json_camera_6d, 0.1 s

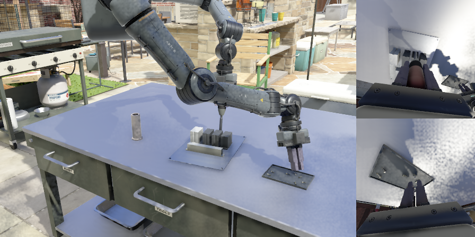R 398 161 1119, 13 99 -6, 96 -12 24, 10. L 180 -62 1362, -3 97 24, 90 13 -41, 34. Base. Camera 601, -3 -93 -36
{"right": {"position": [0.398, 0.161, 1.119], "rotation": [-0.230, 0.087, 0.969, 0.964, -0.116, 0.239], "gripper": 0.010}, "left": {"position": [0.180, -0.062, 1.362], "rotation": [0.429, -0.201, 0.881, 0.903, 0.131, -0.410], "gripper": 0.034}, "base": [0.000, 0.000, 0.000]}

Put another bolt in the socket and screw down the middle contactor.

{"right": {"position": [0.399, 0.161, 1.119], "rotation": [-0.230, 0.087, 0.969, 0.964, -0.117, 0.239], "gripper": 0.010}, "left": {"position": [0.177, -0.061, 1.354], "rotation": [0.430, -0.255, 0.866, 0.903, 0.132, -0.409], "gripper": 0.010}, "base": [0.000, 0.000, 0.000]}
